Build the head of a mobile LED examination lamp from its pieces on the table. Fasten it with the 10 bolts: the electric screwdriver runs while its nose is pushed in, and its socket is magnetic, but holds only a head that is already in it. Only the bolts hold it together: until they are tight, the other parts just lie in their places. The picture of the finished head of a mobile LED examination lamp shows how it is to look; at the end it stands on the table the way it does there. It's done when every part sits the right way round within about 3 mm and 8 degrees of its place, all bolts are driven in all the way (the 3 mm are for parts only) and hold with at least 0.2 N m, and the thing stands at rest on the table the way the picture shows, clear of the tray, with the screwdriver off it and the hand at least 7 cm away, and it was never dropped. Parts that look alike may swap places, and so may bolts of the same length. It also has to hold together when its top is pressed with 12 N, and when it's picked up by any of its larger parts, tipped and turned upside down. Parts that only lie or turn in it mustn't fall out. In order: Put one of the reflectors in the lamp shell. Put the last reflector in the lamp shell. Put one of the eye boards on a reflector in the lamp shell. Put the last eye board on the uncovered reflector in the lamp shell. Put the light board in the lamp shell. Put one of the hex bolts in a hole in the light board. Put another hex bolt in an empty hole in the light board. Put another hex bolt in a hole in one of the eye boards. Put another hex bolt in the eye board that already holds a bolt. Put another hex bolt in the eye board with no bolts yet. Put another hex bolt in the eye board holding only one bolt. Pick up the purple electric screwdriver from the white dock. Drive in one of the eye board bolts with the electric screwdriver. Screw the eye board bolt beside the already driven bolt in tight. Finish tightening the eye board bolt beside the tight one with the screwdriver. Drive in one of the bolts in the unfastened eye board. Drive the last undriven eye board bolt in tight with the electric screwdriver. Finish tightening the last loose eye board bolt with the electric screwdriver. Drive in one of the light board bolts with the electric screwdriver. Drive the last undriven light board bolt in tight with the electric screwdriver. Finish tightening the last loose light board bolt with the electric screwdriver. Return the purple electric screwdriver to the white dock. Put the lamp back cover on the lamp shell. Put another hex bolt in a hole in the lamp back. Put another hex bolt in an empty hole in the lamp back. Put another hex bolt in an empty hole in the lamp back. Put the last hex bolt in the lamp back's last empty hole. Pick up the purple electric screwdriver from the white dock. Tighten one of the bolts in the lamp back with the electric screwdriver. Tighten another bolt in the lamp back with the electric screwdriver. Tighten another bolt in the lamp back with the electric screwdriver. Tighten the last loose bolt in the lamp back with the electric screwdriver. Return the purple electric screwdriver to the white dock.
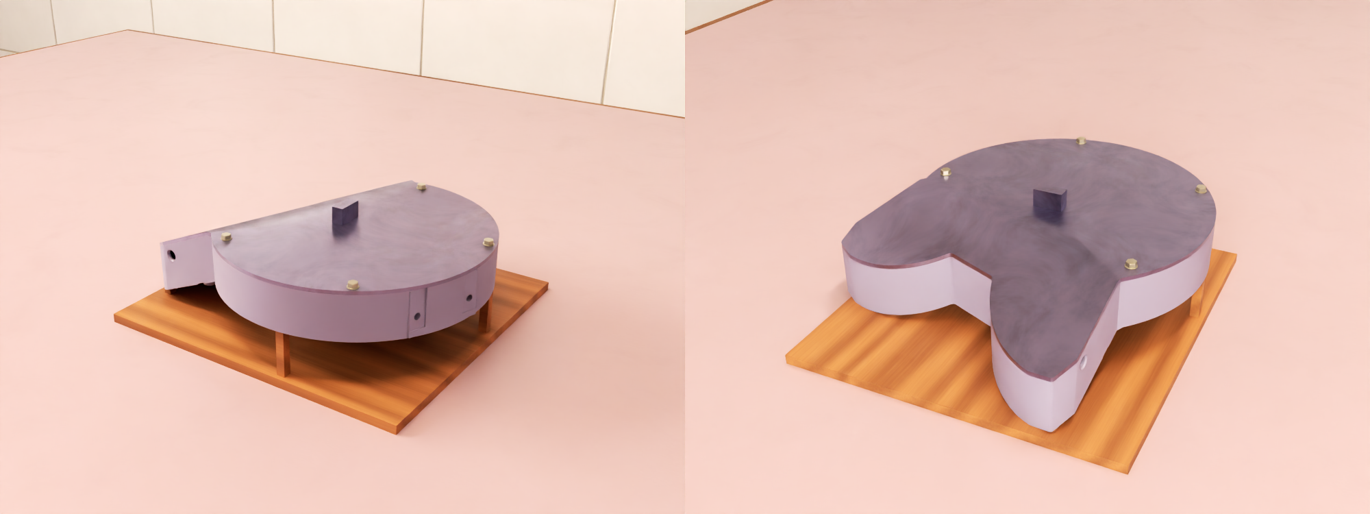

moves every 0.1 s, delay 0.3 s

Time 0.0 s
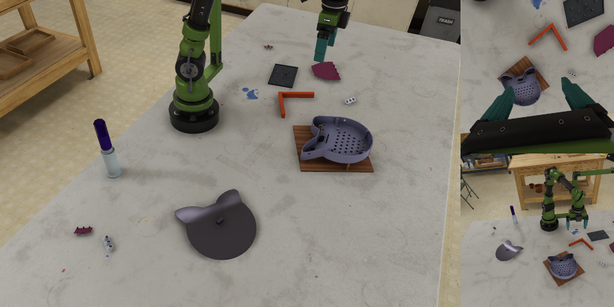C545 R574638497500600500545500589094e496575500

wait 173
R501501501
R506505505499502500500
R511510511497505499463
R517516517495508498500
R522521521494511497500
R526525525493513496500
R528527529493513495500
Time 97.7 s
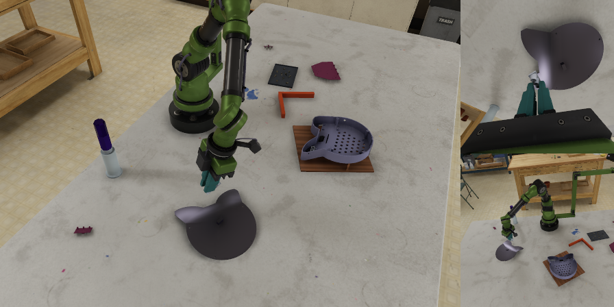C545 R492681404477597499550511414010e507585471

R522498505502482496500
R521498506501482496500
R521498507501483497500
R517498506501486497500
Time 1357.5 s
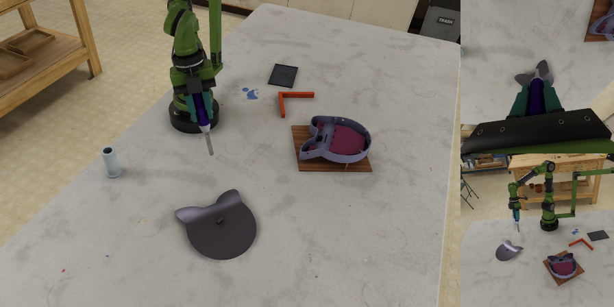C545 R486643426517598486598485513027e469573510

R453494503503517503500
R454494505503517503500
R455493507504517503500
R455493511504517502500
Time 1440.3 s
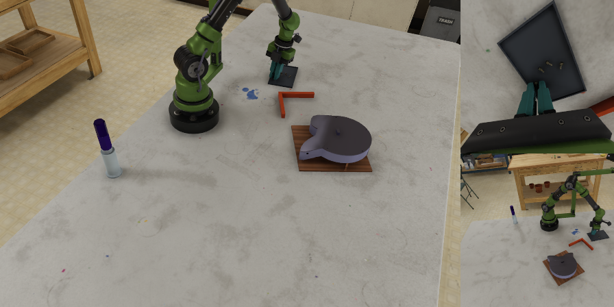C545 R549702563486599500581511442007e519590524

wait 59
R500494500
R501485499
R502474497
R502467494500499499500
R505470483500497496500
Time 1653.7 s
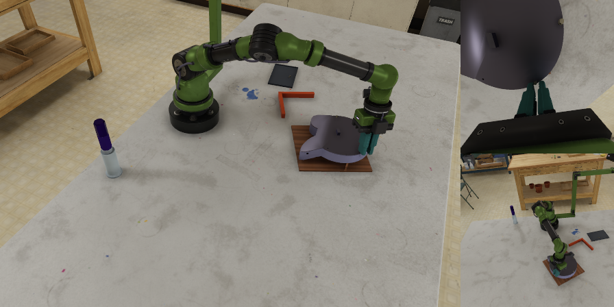C545 R602685441502599485599501515010e526610457

hold
hold
hold
hold
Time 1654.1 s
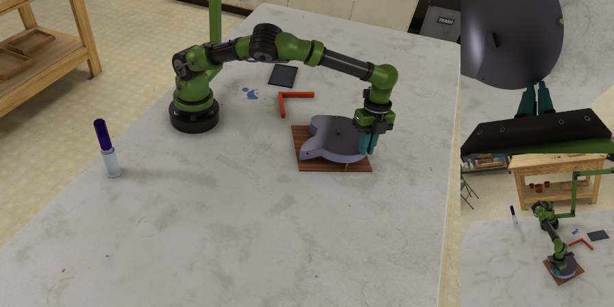C545 R602685441502599485599501515010e526610457

hold
hold
hold
hold
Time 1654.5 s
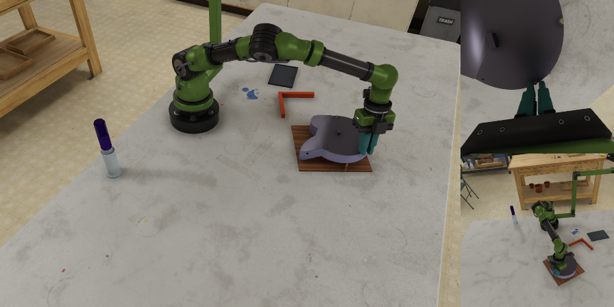C545 R602685441502599485599501515010e526610457

hold
hold
hold
hold
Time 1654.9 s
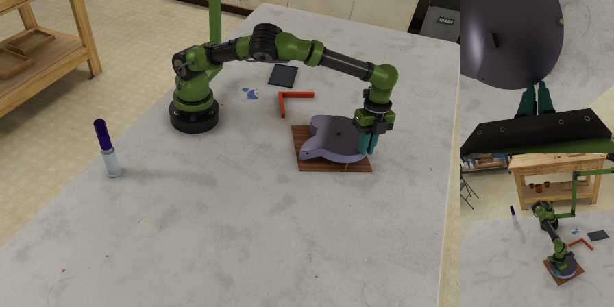C545 R602685441502599485599501515010e526610457

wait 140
R500493501
R500483502500500500503
R499476507501501500500
R495473514502503500500
R491477528503506500500
R487485541504509500500
R485494548505511500500e490484507
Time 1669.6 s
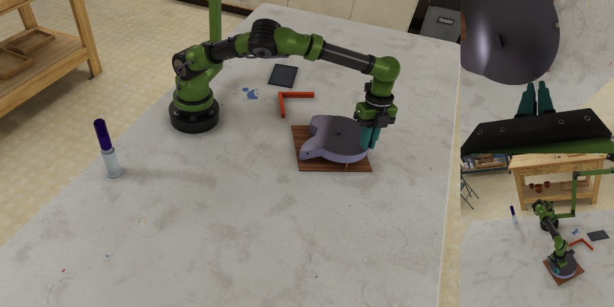C545 R602679442501599485599501514012e525607459

R485500550505512501500
R486503550504511501500
R487503550504511501500
R485503550503512501500
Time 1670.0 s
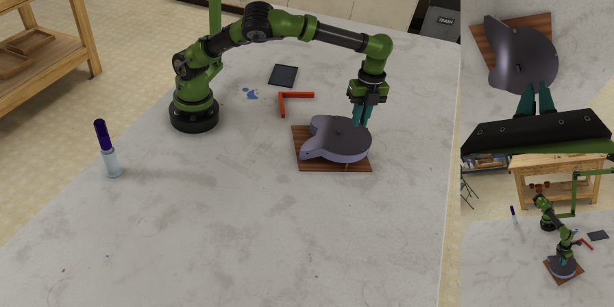C545 R597672458501600491600500502013e520599463

R484503552502511500500e496490512
R483502552501511500500
R483502549501512501500
R484501549500511501500
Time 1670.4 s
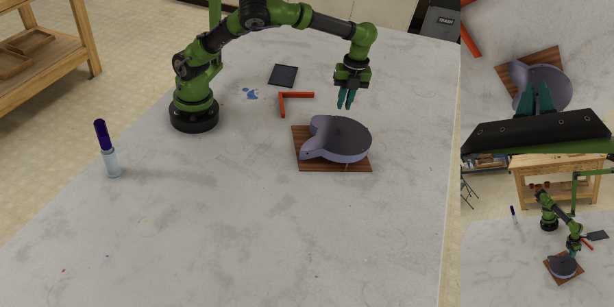C545 R591673480498600496599501484013e519594469

R484501551500511501500
R484502552499511502500e507498519
R486502551498511502500
R486502550497512503500
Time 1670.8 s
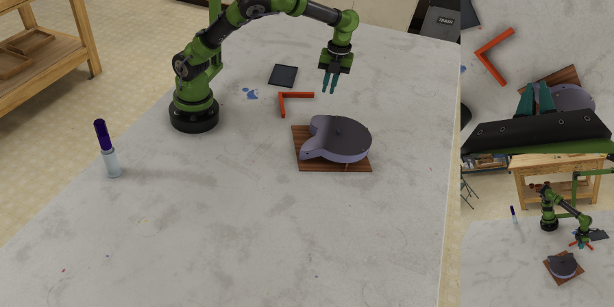C545 R584674503497600497595502468013e518590476

R485502549497512504500
R485503548495511504500
R485502548494511505500
R485503548492511506500e519516535
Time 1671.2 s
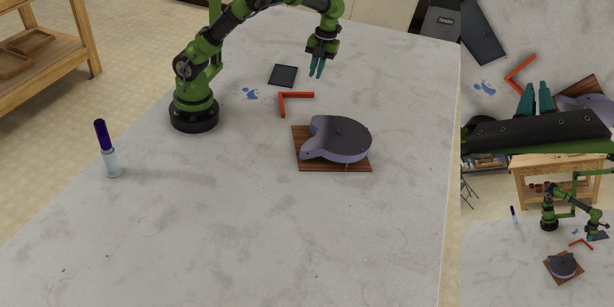C545 R577675526493600494587503451013e522590486

R485504548491510506500
R486510545491509505500
R488517538492508503500
R492522527494505502500
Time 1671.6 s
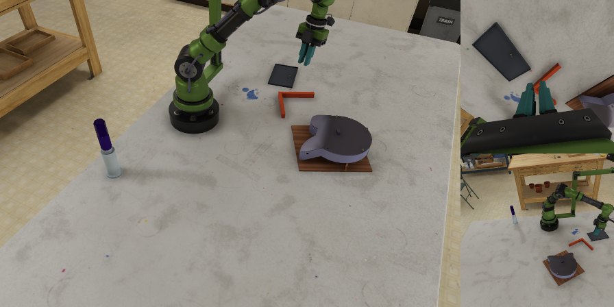C545 R571676547484598487577504437013e530594501

R497526515496502501500
R500525507499501501500
R501520502
R501512501
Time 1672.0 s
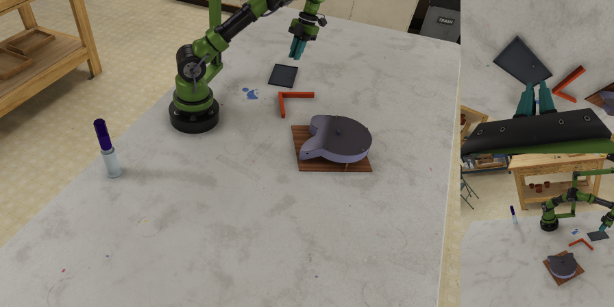C545 R566683564476594477569500428013e536604517

R500505500
hold
hold
hold
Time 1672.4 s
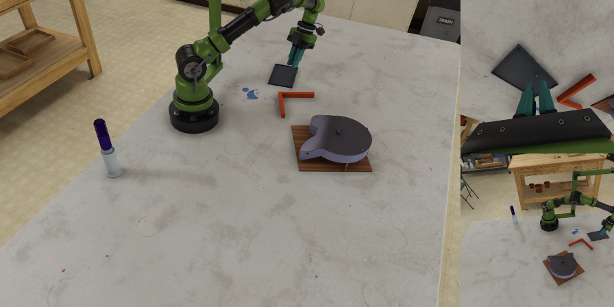C545 R566691565475594477569500427013e539609520

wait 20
R500500500499500500500
R500502499496500503500
R499504499492500508500
R499505498489500511500
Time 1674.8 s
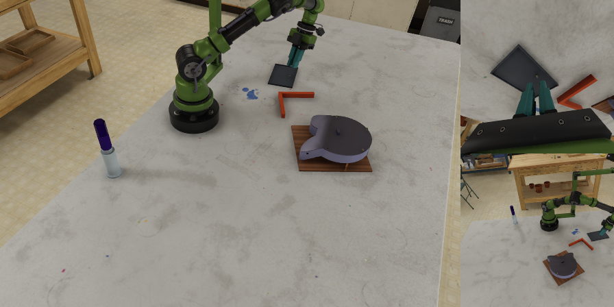C545 R566692565475594477569500427013e539609520

R499506498488500512500
R497507497488500512500
R496508497489499512500
R496511497493499508500
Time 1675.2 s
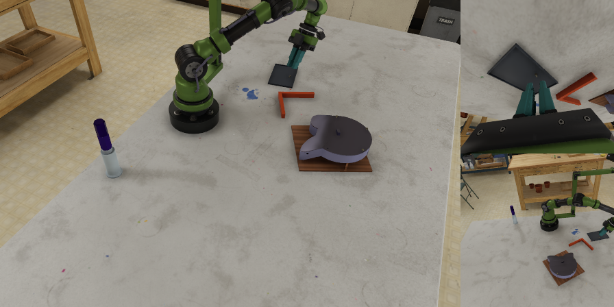C545 R566693565466588467569500427013e540615527

R495513496496500504500
R496511497
R497508499e504503495
R498505499
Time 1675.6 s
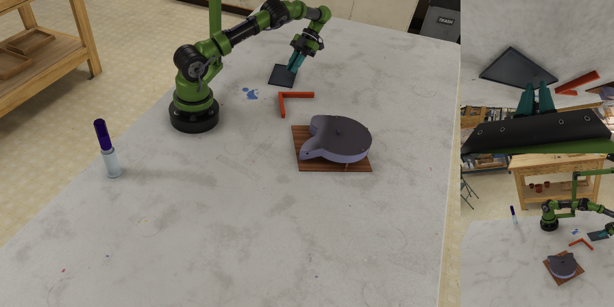C545 R564697564453576455569500428013e540627537

R500504498
hold
hold
hold
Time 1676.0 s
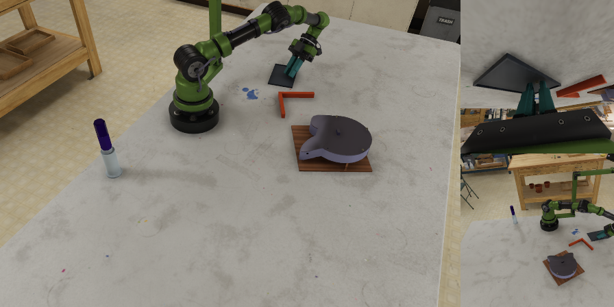C545 R563700563452574454569500428013e542629536

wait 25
R500500500500500500494
hold
hold
hold
hold
hold
R500500500500500500497
hold
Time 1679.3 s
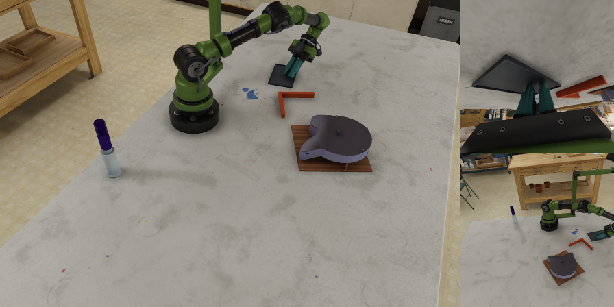C545 R563701563451574454569500428006e542630536

hold
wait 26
R500496500
R500488500
R500479499502500499500
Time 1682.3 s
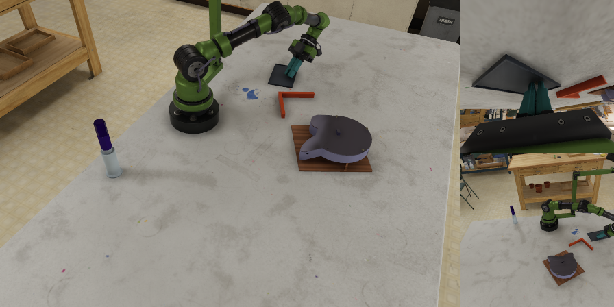C545 R563701563451574454569500428006e542630536

R500473496505500498500
R499473491509500496500
R498479486512499494500
R497486483514499492500
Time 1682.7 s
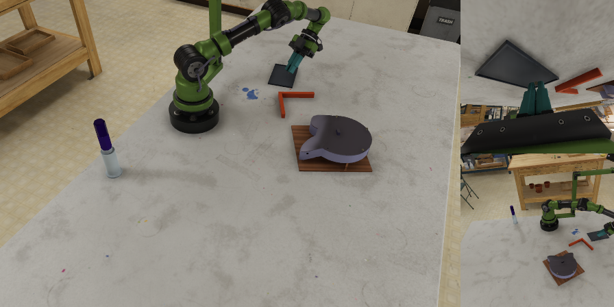C545 R563694562452576455569501428006e541626535

R496493483515499491500
R496496483515498491500e488470454
R497497481515498490500
R497498478514498489500
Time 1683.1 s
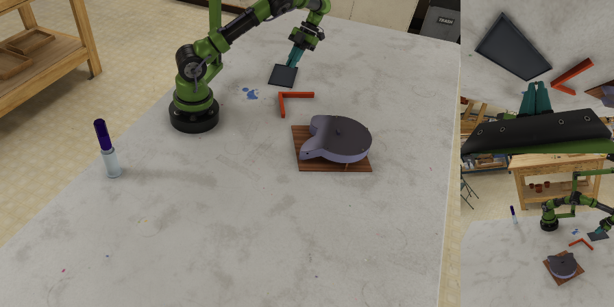C545 R562686556461587470570507429006e539609520

R495497476513497489500
R493496472512495489500
R492496465511493489500e462475464
R492496458510493490500
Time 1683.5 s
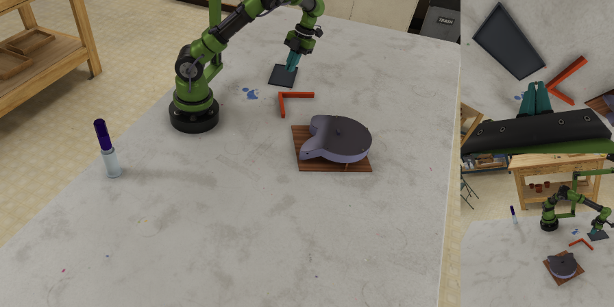C545 R560685548475596487574510433006e531596501

R492495453509492493500
R493496454510492495500e461489468
R496497458513493495500
R498497464515495494500
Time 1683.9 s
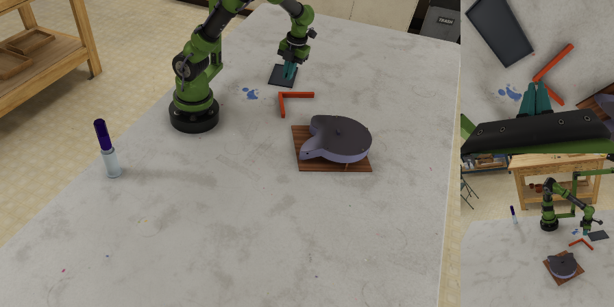C545 R556683531493600504582508443006e514584486

R498498471515496493500
R497499475514497492500e472514459
R495500477514497491500
R495503481513498491500
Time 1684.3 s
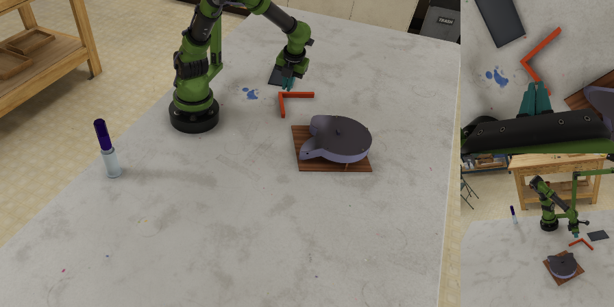C545 R554682514501597524588510453006e498582471

R495508485510499492500
R495512489508499493500e487506490
R496515490507499494500e497493508
R498520492505500495500e506495507
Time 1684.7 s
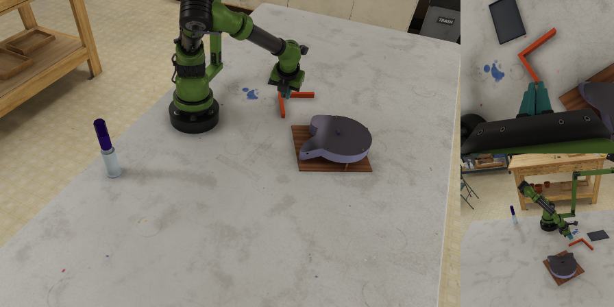C545 R552683505513589543591507459006e486589453

R499523495e511504498
R499521498501500499500
R500515499
R500507499
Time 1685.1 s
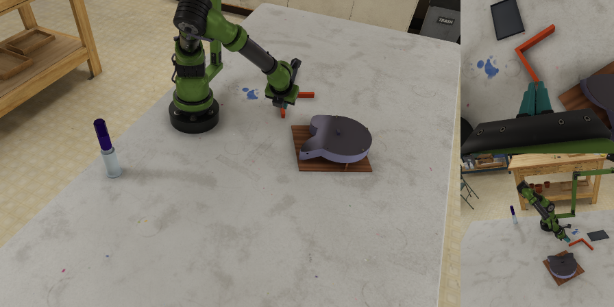C545 R550690501520583551592502460006e484590452

hold
R500500500
hold
hold
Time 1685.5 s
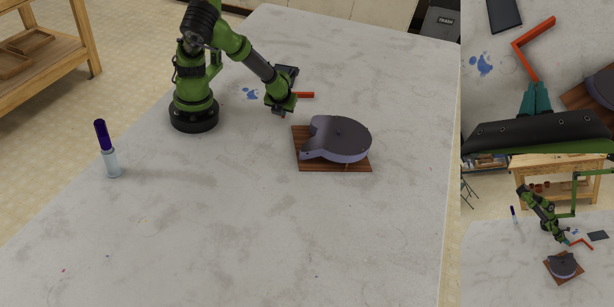C545 R550696500521583552592502460006e487593449

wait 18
R500503500
R501508500
R501509500
R500506500
R499503500
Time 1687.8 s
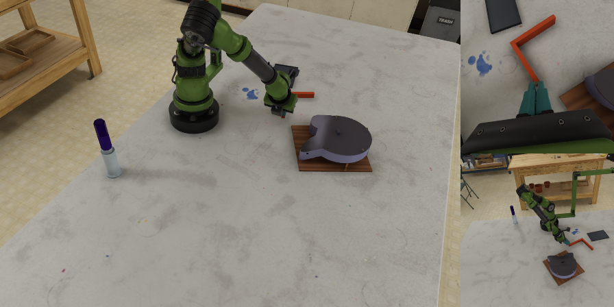C545 R550697500521583552592502460006e488593449

R499503500
hold
hold
hold
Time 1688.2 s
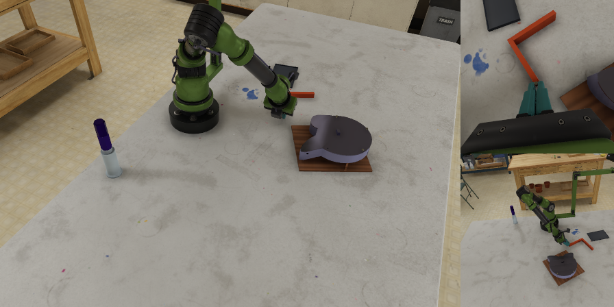C545 R551699500521583552592502460006e490595448

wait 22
R500501501
R500501501500500500509
hold
hold
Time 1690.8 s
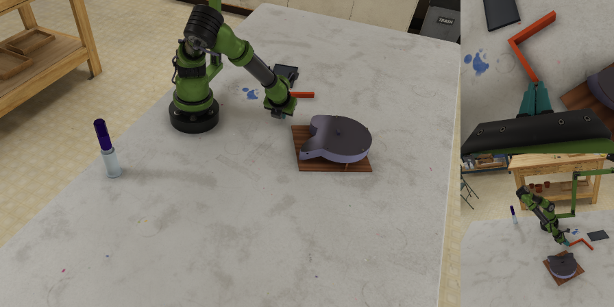C545 R551699500521583552592502460006e490595447

hold
hold
hold
hold
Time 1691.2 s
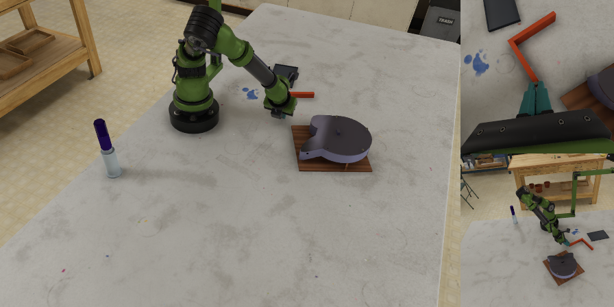C545 R551699501521583552592502460009e490595447

hold
R500499499497500501500
R499499499493500502500
R499499499489500504500
R500499499487500506500
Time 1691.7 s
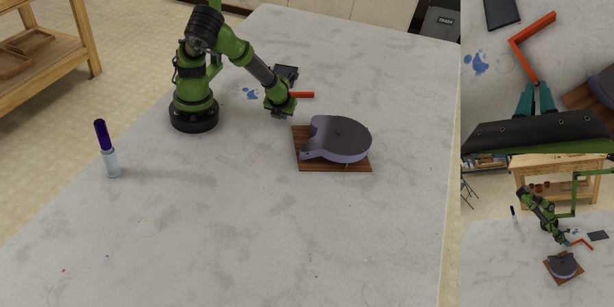C545 R551699501521583552592502460015e490595447

R500499499486500506500
R500499499485499506500
R501499499484499506500
R500498500484500506500
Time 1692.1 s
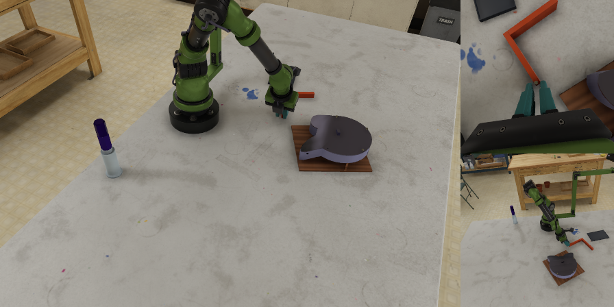C545 R550699500514592537591502460015e495587460

R500498500485500506500
R500497499485500506500
R500497499485500506500
R500498500487500505500
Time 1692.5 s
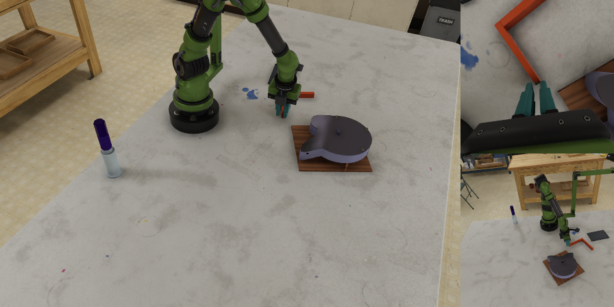C545 R550698500505599514592501460015e501580478

R500499501489500504500
R500499500490500504500
R500499500493500503500
hold
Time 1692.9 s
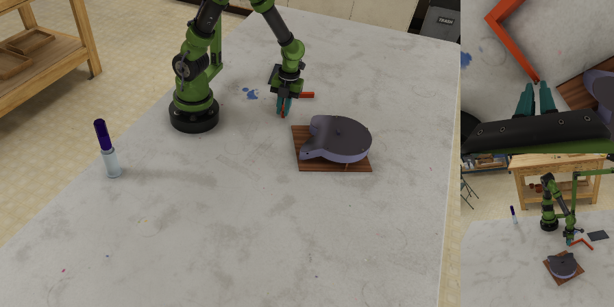C545 R550697500497600494592500460015e505579488

hold
hold
hold
hold
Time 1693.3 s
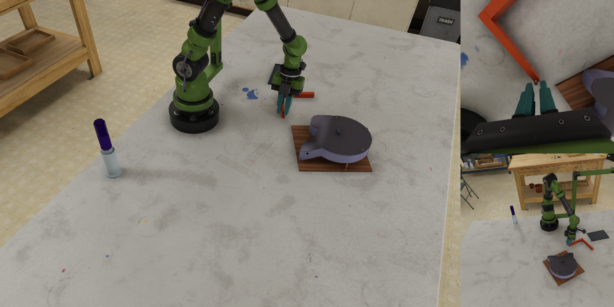C545 R550697500494599485591500460015e508580491

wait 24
R500500500500500500492
hold
hold
hold
hold
hold
R500500500500500500497
hold
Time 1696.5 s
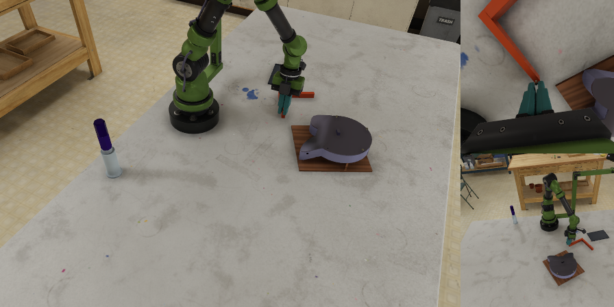C545 R550697500494599486592500460007e508580491

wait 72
R500495500
R500487500
R501478499
R502471496
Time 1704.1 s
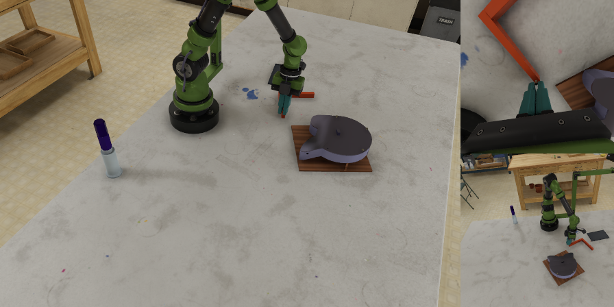C545 R550697500494599486592500460006e508580491

R507470487500501500500
R515473476500502500500
R519478465500502500500
R518484458500503500500
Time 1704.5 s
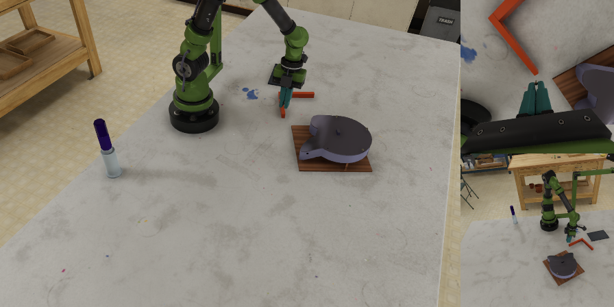C545 R551688499494599486592500460006e500577493

R517489455500503500500
R519490455500503500500
R520490455499503500500e510508480
R519490455499503499500
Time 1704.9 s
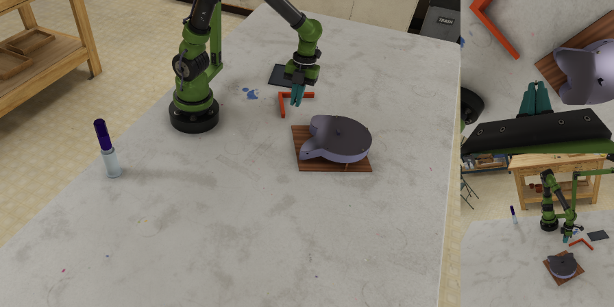C545 R558678485494599486590500457006e498576490

R519490456499503499500
R520489457499503500500
R518494461
R516503466500502499500
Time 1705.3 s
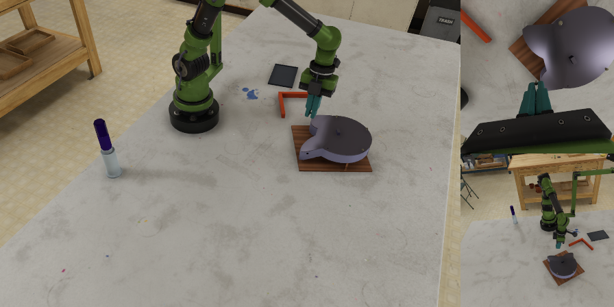C545 R565674467493599486588500453006e502579482

R511513475
R506522486499501500500
R502523495
R501519500
